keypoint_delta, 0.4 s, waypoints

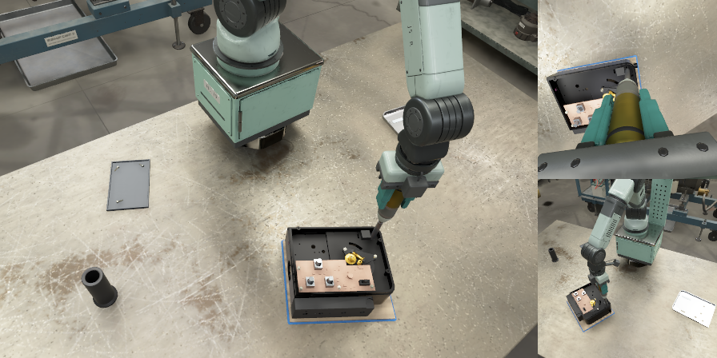R 284 613 428, 4 100 4, 100 -5 6, 33. Camera 829, 6 80 60, 100 -8 0

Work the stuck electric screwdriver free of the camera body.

R500501501534499500469502496
